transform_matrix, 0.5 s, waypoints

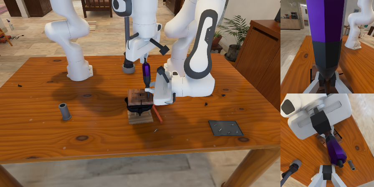R 484 66 340, 0 0 -100, 79 -61 0, 0. L 507 88 209, -23 -96 -15, -97 22 7, 11. Camera 1118 3 669, -78 6 -63, 7 100 1
right matrix: 0.615 0.789 -0.003 0.484 0.789 -0.615 0.001 0.066 -0.001 -0.003 -1.000 0.340; gripper: 0.000
left matrix: 0.037 -0.972 -0.232 0.507 -0.158 0.224 -0.962 0.088 0.987 0.072 -0.145 0.209; gripper: 0.011

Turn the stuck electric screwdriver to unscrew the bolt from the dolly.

right matrix: 0.615 0.789 -0.003 0.491 0.789 -0.615 0.001 0.062 -0.001 -0.003 -1.000 0.340
left matrix: 0.082 -0.988 0.133 0.507 -0.126 -0.143 -0.982 0.086 0.989 0.063 -0.136 0.209; gripper: 0.000
